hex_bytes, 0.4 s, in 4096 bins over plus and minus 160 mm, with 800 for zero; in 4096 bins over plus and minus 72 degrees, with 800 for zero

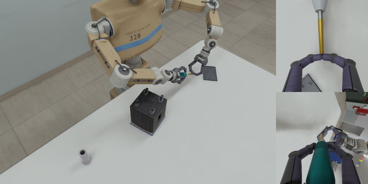R 282 907 919, 65 51 57, 18 -83 53, 25, tips 0 -22 146, 0 20 146. L 364 978 992, -37 87 -33, -67 0 74, 0, tips 0 7 130, 0 -6 130. Base. Camera 1038, -1 76 65, 100 2 0

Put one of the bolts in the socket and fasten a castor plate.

8007F38047FB80D89AEA68008008008008008008098087F4800800800FFF800800800800800800800800800
